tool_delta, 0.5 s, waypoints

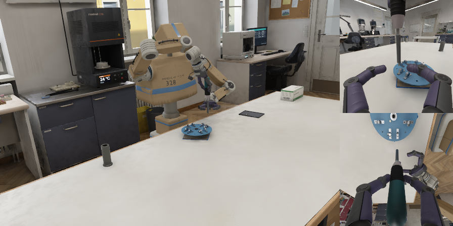R 195 384 1598, 34 92 19, -50 0 86, 24, tips 0 -19 145, 0 21 145. L 209 520 1635, -16 0 -99, -99 0 16, 41, tips 0 30 131, 0 -28 131. Base. Camera 643, -2 31 95, 100 7 0

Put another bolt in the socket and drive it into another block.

R580520491507499519485t500527487i500460477 L537586522511501500503t500501500i500498500 B500500500
